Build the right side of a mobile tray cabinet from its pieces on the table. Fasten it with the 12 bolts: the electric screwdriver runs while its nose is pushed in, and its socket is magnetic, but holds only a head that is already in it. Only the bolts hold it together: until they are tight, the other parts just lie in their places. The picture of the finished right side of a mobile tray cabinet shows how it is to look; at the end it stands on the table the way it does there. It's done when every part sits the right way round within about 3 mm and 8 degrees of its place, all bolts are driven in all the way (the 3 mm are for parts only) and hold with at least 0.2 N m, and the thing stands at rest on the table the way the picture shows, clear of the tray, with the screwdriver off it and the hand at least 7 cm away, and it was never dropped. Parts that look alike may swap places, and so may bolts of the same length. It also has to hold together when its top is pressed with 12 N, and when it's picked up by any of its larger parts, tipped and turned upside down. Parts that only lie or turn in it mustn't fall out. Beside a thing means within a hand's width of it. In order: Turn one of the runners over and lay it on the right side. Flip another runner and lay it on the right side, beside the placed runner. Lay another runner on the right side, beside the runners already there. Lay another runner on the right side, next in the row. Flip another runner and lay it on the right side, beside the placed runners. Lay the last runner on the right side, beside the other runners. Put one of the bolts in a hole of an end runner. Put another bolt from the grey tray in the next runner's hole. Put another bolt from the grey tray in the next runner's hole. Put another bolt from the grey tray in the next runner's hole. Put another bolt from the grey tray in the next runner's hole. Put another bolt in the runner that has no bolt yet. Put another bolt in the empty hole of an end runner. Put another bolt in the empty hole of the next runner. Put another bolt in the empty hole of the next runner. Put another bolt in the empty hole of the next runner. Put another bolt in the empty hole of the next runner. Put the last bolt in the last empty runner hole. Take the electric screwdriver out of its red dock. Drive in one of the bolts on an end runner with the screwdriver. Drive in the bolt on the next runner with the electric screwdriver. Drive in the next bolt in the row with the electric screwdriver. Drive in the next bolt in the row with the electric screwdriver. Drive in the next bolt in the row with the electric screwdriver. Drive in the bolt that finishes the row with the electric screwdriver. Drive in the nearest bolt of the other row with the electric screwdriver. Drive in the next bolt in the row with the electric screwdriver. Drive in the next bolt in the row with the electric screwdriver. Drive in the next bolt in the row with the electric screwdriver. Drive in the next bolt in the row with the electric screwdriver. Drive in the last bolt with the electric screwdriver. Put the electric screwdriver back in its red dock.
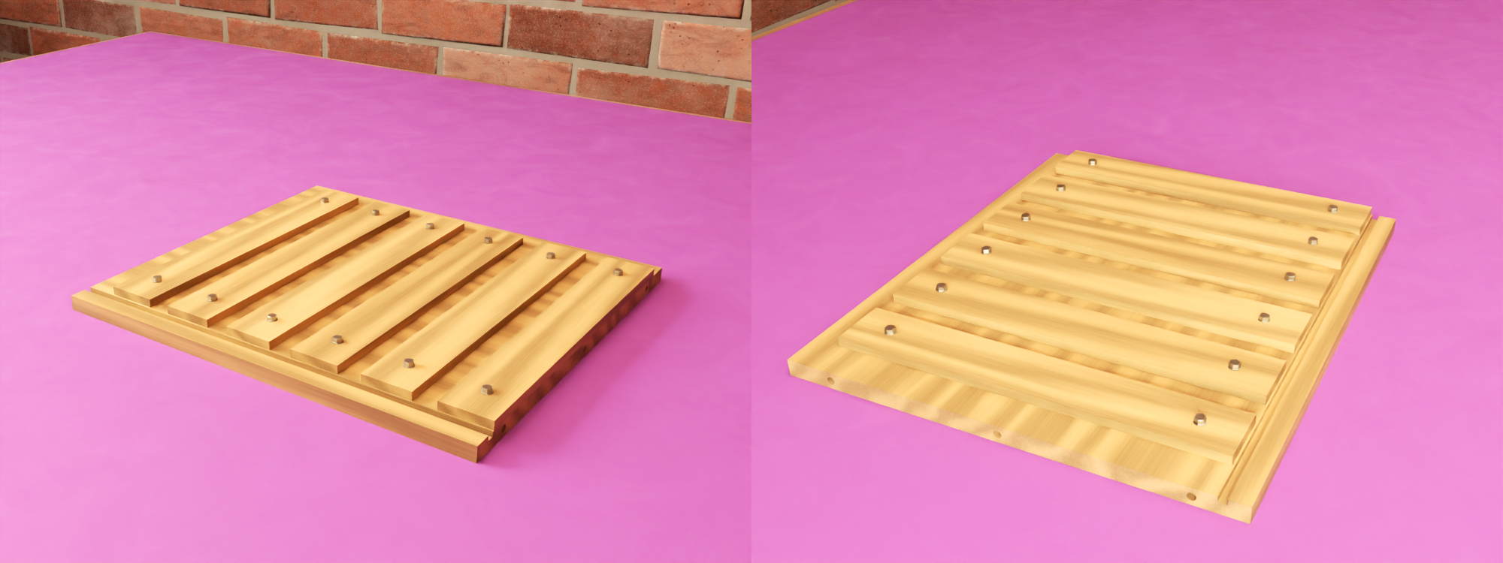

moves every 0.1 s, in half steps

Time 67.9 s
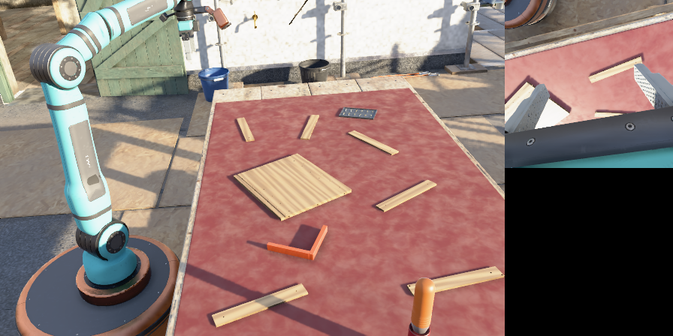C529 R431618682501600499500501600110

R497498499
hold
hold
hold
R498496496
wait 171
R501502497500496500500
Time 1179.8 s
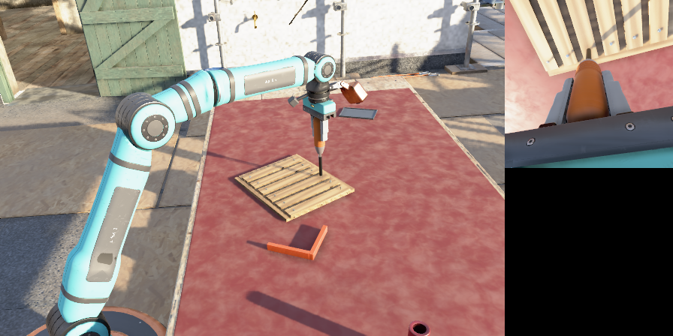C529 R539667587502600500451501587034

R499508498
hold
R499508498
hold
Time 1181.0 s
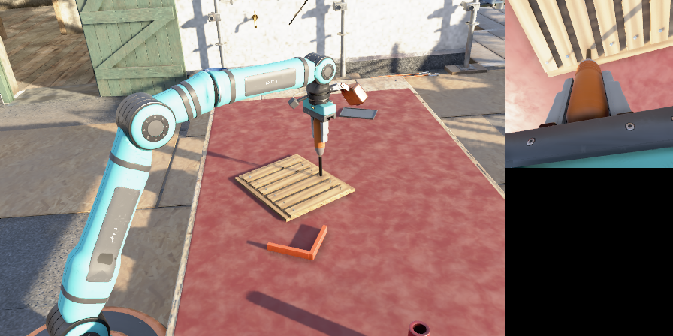C529 R539668587502600499451501587034

hold
hold
hold
hold
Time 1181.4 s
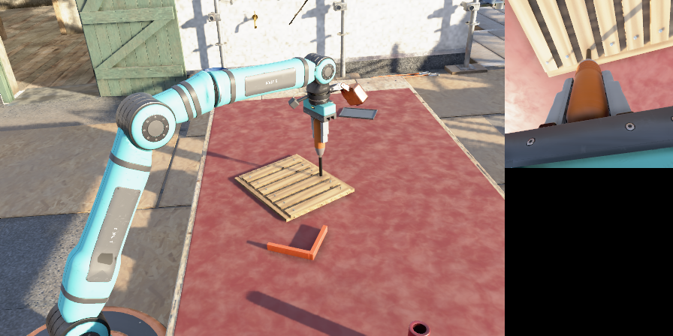C529 R539668587502600499451501587034

hold
hold
hold
R499508498
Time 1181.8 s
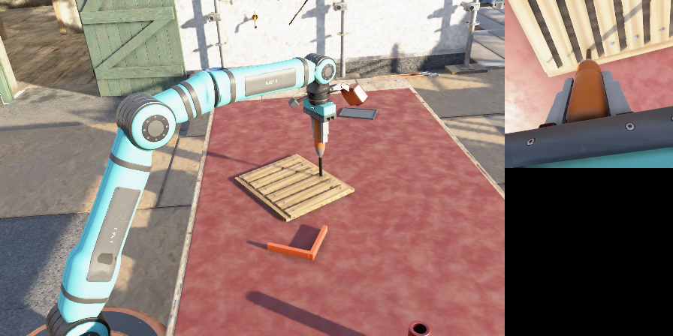C529 R539668587502600499451501587034

hold
hold
R499508498
hold
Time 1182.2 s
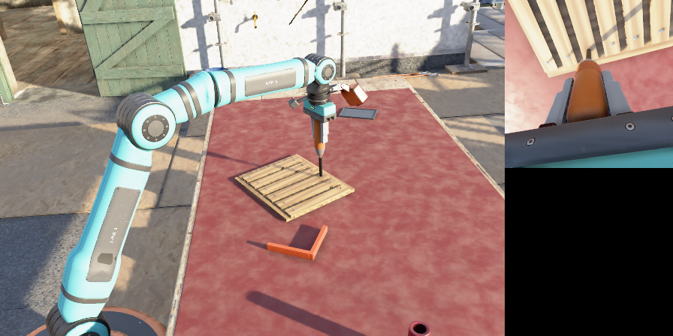C529 R539669587501600499451501587034

hold
R499510498
hold
hold
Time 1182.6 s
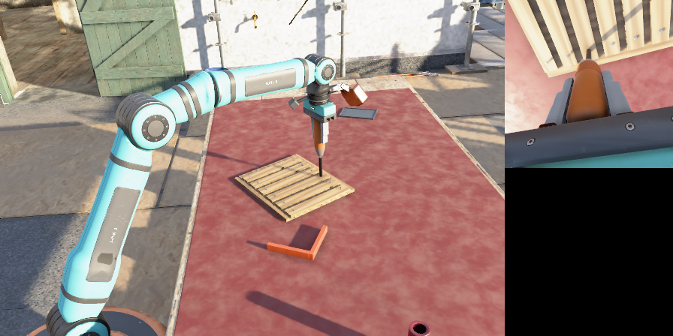C529 R539669587502600499451501587034

R499508498
hold
hold
R499510498
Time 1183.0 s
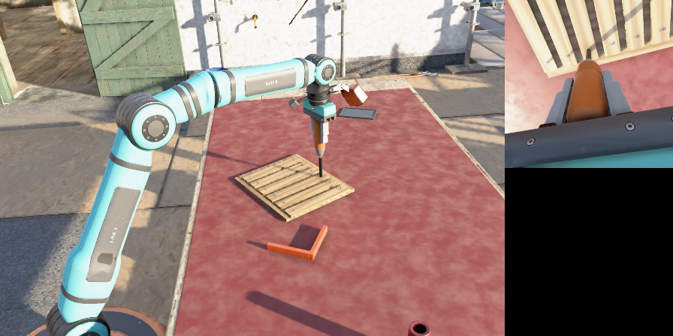C529 R539669587501600499451501587034

hold
hold
hold
hold
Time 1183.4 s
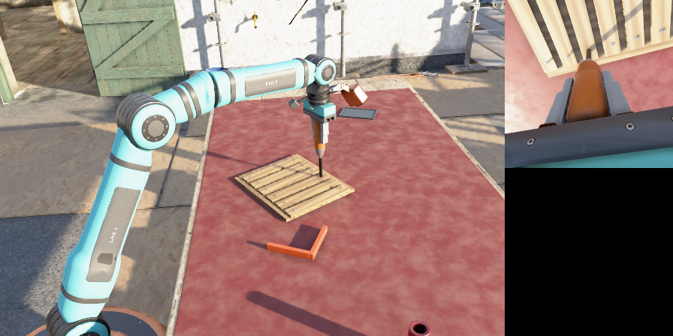C529 R539669587502600499451501587034

hold
hold
hold
hold
hold
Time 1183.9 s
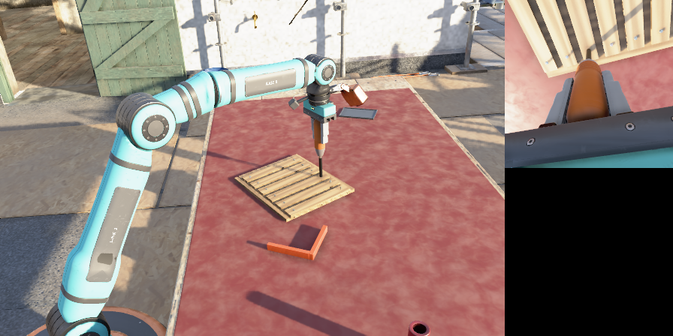C529 R539669587502600500451501587034

hold
hold
hold
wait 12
R501508493503500501500
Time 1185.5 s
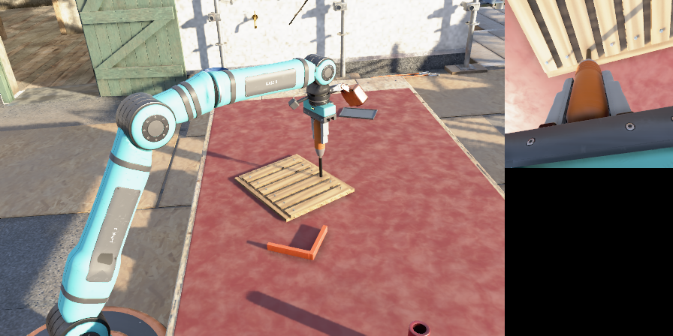C529 R539669587502600499451501587034

R504506485509500505500
R511506472519500511500
R518508460530500516500
R525508452537500520500
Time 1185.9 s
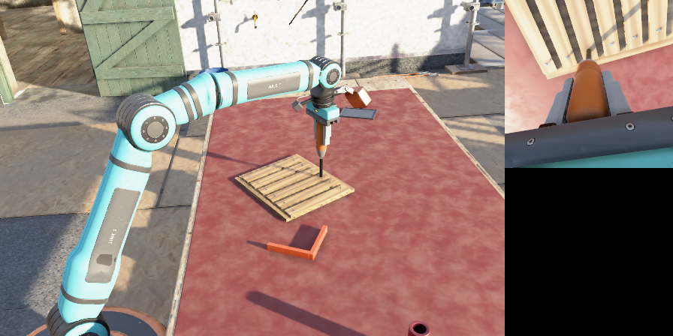C529 R541669584497600509451491587034

R526508449537500522500
R524502453534500519500
R520492459525500514500
R514482469
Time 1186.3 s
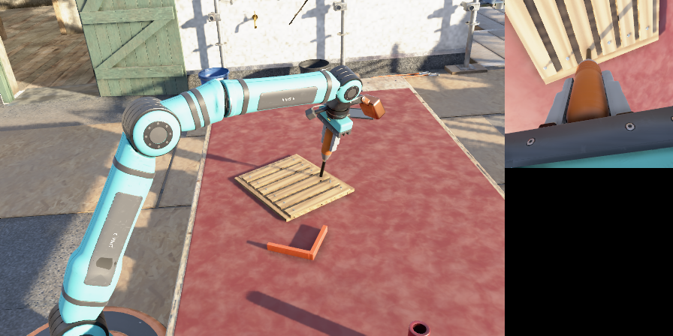C529 R545670577485595529454468583034

R511472481499500498500
R507462492484500490500
R504460500472500485500
R503470505463500480500
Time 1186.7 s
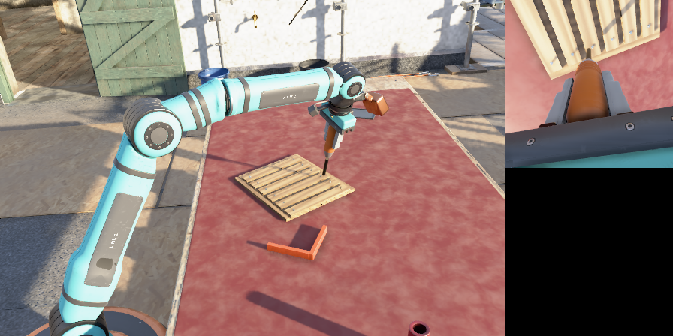C529 R546666575488596524453473584034

R504482507460500477500
R504490509463500480500
R504496507470500484500
R503500505479500488500
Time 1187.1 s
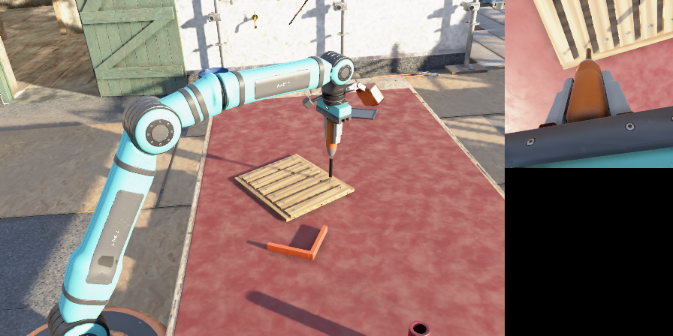C529 R547664577498600505452495587034

hold
hold
hold
hold
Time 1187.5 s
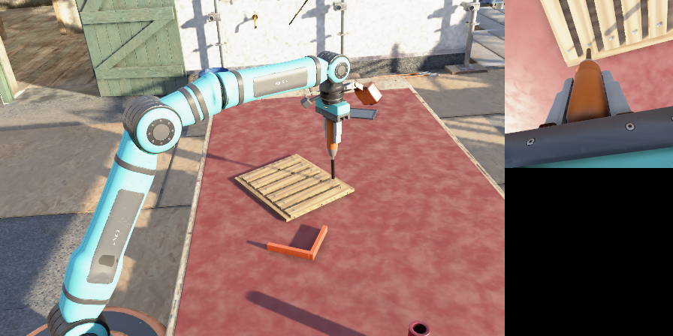C529 R548665577502600499451501587034

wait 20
R495494498
R488496495
R483498493
R483500493
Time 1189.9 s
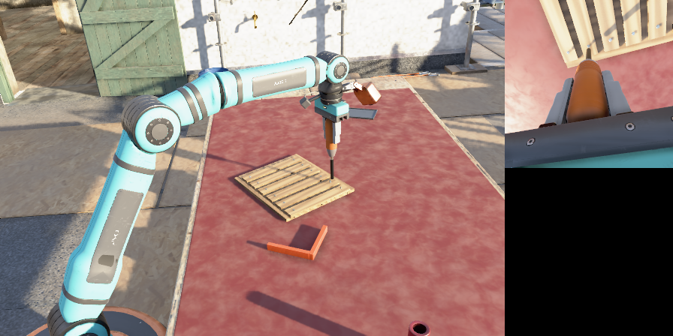C529 R547665577502600499451501587034

R488502493
R493502495
R497502495
R498502496
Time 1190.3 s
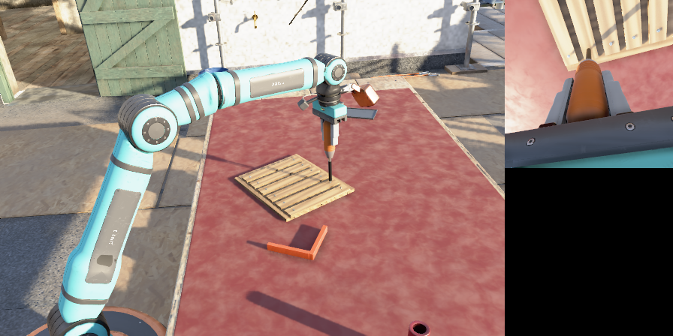C529 R545666576502600499451501587034

R499502498
hold
R497500499
hold
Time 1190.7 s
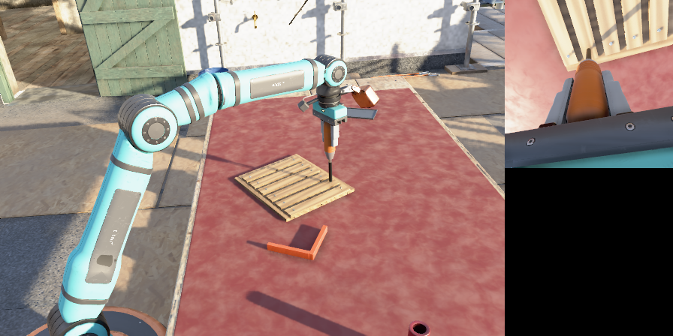C529 R546667576502600500451501587034

hold
hold
hold
hold
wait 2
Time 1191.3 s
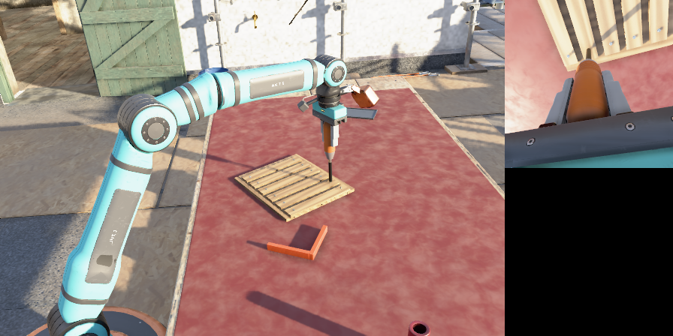C529 R545667576502600500451501587034

hold
hold
hold
R497502499
R497506499
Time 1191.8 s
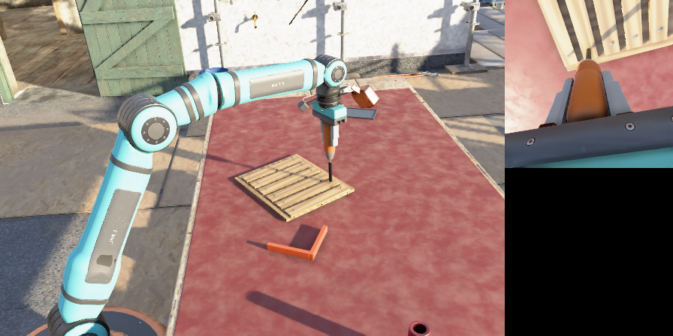C529 R545667576502600500451501587034

hold
R499506498
R498506496
hold
